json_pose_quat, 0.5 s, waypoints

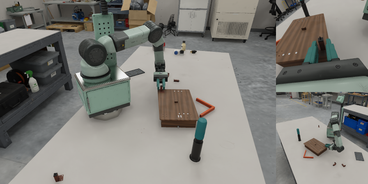R 50 365 88, 82 -49 -29, -51 -86 0, 25. Camera 920 -245 697, -76 39 -52, 46 89 -2
{"arm": {"position": [0.050, 0.365, 0.088], "rotation": [0.156, 0.773, -0.213, 0.576], "gripper": 0.025}}

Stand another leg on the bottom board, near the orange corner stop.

{"arm": {"position": [0.023, 0.384, 0.130], "rotation": [0.146, 0.784, -0.204, 0.568]}}
